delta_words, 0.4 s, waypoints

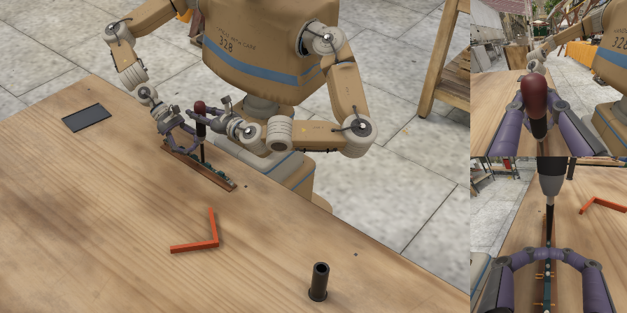R -143 1122 1269, 64 50 -58, -67 0 -74, 0, tips 0 -6 130, 0 5 130. L -108 955 1267, -63 15 76, 77 -1 64, 12, tips 0 -8 150, 0 -37 157. Base. Camera 1178, -1 67 74, 100 1 0

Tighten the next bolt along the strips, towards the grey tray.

R right 0t500502498i500495497 L right 5 down 1 near 3 cw 13 close 12t507450458i493562483
